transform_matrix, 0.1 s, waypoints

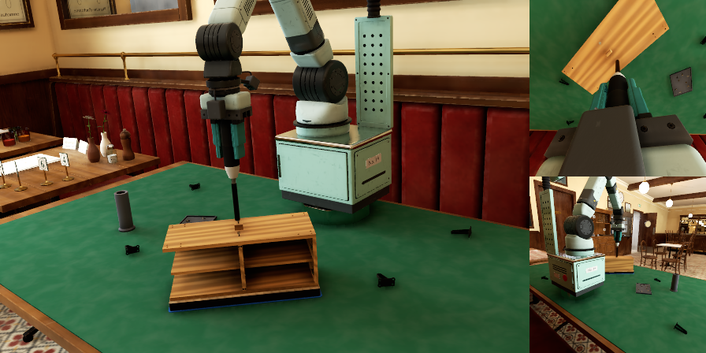R 443 58 299, 0 0 -100, 24 -97 0, 33. Camera 1178 846 573, -69 -66 -30, -67 74 -8
matrix: 0.972 0.235 0.002 0.443 0.235 -0.972 0.005 0.058 0.003 -0.004 -1.000 0.299; gripper: 0.033

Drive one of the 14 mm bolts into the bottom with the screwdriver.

matrix: 0.972 0.235 0.004 0.440 0.235 -0.972 0.001 0.057 0.004 0.000 -1.000 0.299; gripper: 0.000
